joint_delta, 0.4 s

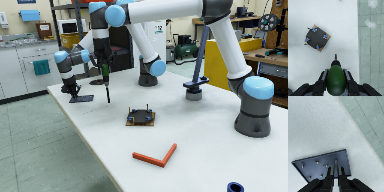R joints -11 26 105 123 103 121, 614 -451 801, -17 -20 -97, 74 -67 1, 7. L joints 35 26 69 95 90 120, 535 -82 1033, 0 0 -100, 100 -9 0, 36. Camera 917 860 1295, -50 -78 -38, -83 55 -5

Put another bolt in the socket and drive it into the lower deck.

R500509505513500500501 L500500499499500500490
